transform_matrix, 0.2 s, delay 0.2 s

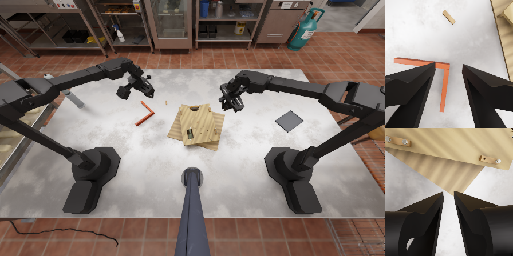R 328 -168 885, 6 9 -99, 92 39 9, 12. L 402 229 903, 14 -13 -98, -65 -76 1, 30. Head 0 60. Camera -93 0 1412, 50 0 -87, 0 -100 0
right matrix: -0.392 0.918 0.065 0.328 0.918 0.386 0.087 -0.168 0.055 0.093 -0.994 0.885; gripper: 0.012
left matrix: 0.743 -0.655 0.140 0.402 -0.642 -0.756 -0.129 0.229 0.190 0.006 -0.982 0.903; gripper: 0.030
head: 0.001 1.046

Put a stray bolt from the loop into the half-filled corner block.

right matrix: -0.622 0.781 0.054 0.310 0.783 0.618 0.079 -0.154 0.028 0.091 -0.995 0.881
left matrix: 0.755 -0.641 0.136 0.398 -0.632 -0.768 -0.109 0.240 0.174 -0.004 -0.985 0.903
